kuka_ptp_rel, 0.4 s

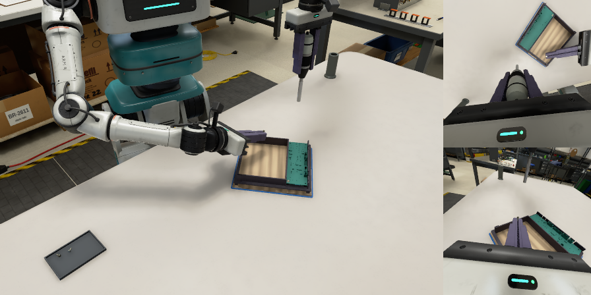R joints 48 14 -76 75 -63 44 -82, 393 182 66, -21 90 -38, 97 24 4, 2. L joints 85 74 -68 122 97 -105 55, 364 332 241, 1 0 -100, 11 -99 0, 37. Torso joints 356. Base. Camera 1157 -319 718, -71 35 -61, 45 89 -1

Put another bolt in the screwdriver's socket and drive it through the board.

R: PTP_REL {A1 -7.33, A2 -13.69, A3 4.88, A4 -12.04, A5 4.04, A6 -2.24, A7 -9.68}
R: GRIP(0.0)
L: GRIP(20.3)
